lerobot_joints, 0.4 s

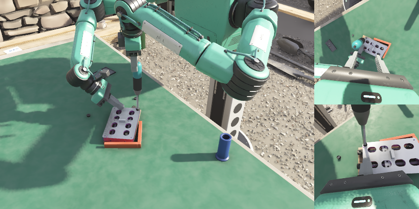R joints 82 17 -108 72 -42 73 -106, 543 14 806, -58 43 -69, 59 81 1, 0. L joints 85 37 -67 105 102 -101 42, 530 117 1052, -13 -21 -97, 47 85 -24, 56. Torso joints 590. Base. Camera 975 887 1527, -46 -66 -59, -82 57 0
{"right_j1.pos": 82.1, "right_j2.pos": 17.3, "right_j3.pos": -108.2, "right_j4.pos": 72.1, "right_j5.pos": -42.0, "right_j6.pos": 73.1, "right_j7.pos": -105.7, "right_grip.pos": 0, "left_j1.pos": 84.6, "left_j2.pos": 36.5, "left_j3.pos": -66.8, "left_j4.pos": 105.3, "left_j5.pos": 101.8, "left_j6.pos": -101.4, "left_j7.pos": 41.8, "left_grip.pos": 51, "t1.pos": 590.1, "forward.pos": 0.0, "left.pos": 0.0, "turn_left.pos": 0.0}

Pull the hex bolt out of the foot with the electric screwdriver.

{"right_j1.pos": 81.7, "right_j2.pos": 17.1, "right_j3.pos": -108.6, "right_j4.pos": 71.6, "right_j5.pos": -42.0, "right_j6.pos": 72.8, "right_j7.pos": -106.2, "right_grip.pos": 0, "left_j1.pos": 90.0, "left_j2.pos": 32.0, "left_j3.pos": -73.0, "left_j4.pos": 109.2, "left_j5.pos": 100.5, "left_j6.pos": -101.0, "left_j7.pos": 46.0, "left_grip.pos": 52, "t1.pos": 595.8, "forward.pos": 0.1, "left.pos": 0.1, "turn_left.pos": 0.0}
